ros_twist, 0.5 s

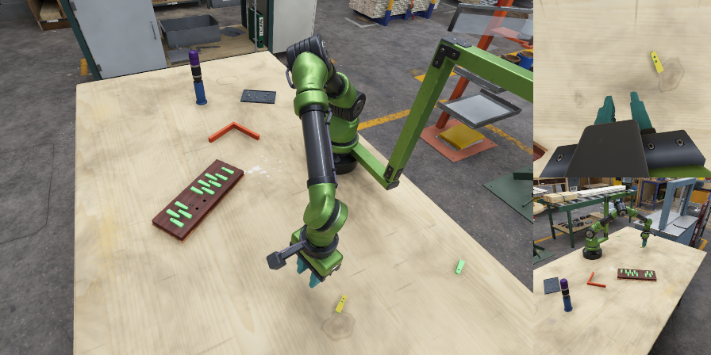R 313 362 833, 0 -1 -100, -21 98 -1, 28. Camera 520 583 1430, -29 -63 -72, -91 41 1

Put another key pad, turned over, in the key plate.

twist: {linear: {x: -0.063, y: 0.130, z: -0.059}, angular: {x: 0.00, y: 0.01, z: 0.60}}
gripper: {position: 0.028}
